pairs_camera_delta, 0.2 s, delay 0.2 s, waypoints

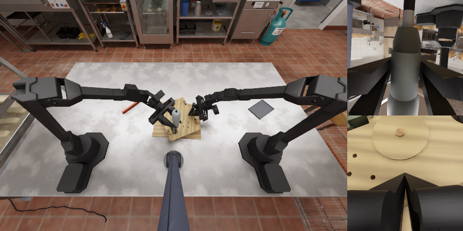R 99 -4 699, -58 43 69, -4 -86 50, 0. L 16 36 514, 76 63 -16, 64 -66 39, 29. Head 0 60. Camera 1412, 0 -50 -87

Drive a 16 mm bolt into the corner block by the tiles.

R: position x=+0 y=+0 z=+0 rotation rx=+0.2 ry=-0.1 rz=-0.8 | L: position x=-1 y=-6 z=-11 rotation rx=+0.7 ry=+0.1 rz=+0.1 grip=-10 | head pan=-0.2 tilt=+0.0
